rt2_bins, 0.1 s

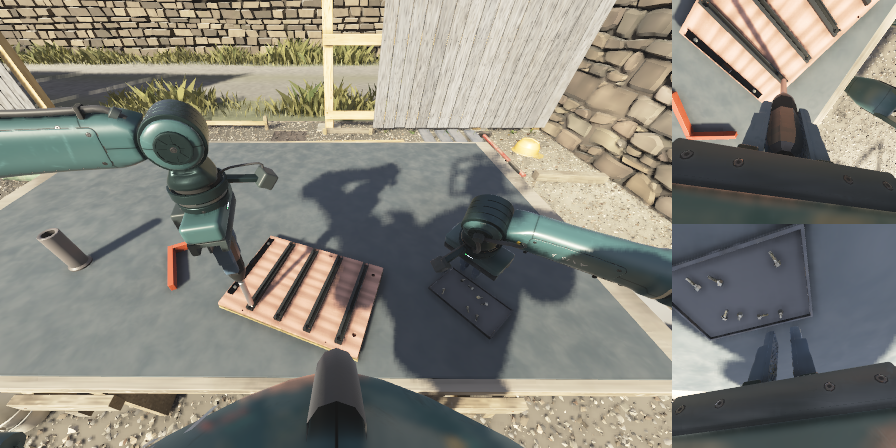R 458 -302 45, 22 -30 -93, 80 59 0, 16. L 380 174 179, 0 -1 -100, -98 -21 0, 30. Base. Head 0 43. Camera 112 0 505, 73 0 -68, 0 -100 0

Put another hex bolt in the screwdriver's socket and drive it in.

0 128 128 128 128 128 128 218 128 128 127 128 128 128 255 128 128 128 128 128
